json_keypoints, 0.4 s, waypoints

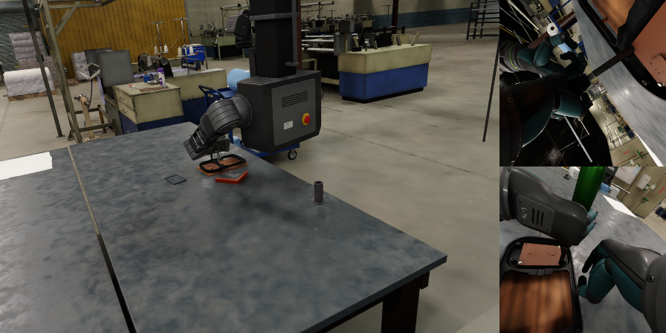R 681 -181 77, -13 11 -99, 66 75 0, 1, tips 18 35 106, 18 59 108, 7 43 74, -10 40 66. L 713 -75 147, 87 48 -6, -48 88 3, 0, tips 35 -64 103, 20 -38 67, 5 -37 67, -9 -34 61. Base. Camera -1026 1068 772, 70 -61 -36, -68 -73 -8
{"right": {"points": [696.9, -193.6, 195.4, 674.1, -188.6, 77.2, 688.2, -172.4, 77.1], "thumb": [17.8, 34.8, 106.3], "index": [18.2, 59.2, 108.0], "middle": [6.6, 43.3, 74.3], "ring": [-9.8, 40.2, 65.6]}, "left": {"points": [608.1, -132.5, 153.7, 708.1, -65.8, 147.1, 717.7, -83.3, 146.5], "thumb": [35.2, -64.1, 102.8], "index": [20.1, -37.7, 67.3], "middle": [5.1, -36.9, 67.0], "ring": [-9.4, -34.2, 60.8]}, "base": [0.0, 0.0, 0.000]}

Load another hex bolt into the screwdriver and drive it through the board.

{"right": {"points": [696.1, -193.7, 194.9, 673.3, -188.7, 76.7, 687.4, -172.5, 76.6], "thumb": [17.8, 34.9, 106.3], "index": [18.2, 59.1, 107.9], "middle": [6.6, 43.4, 74.5], "ring": [-9.8, 40.2, 65.8]}, "left": {"points": [606.9, -133.0, 148.6, 706.8, -65.9, 142.7, 716.5, -83.4, 142.2], "thumb": [34.3, -64.5, 102.8], "index": [21.7, -46.9, 56.4], "middle": [4.8, -46.8, 59.7], "ring": [-10.2, -42.1, 54.8]}}
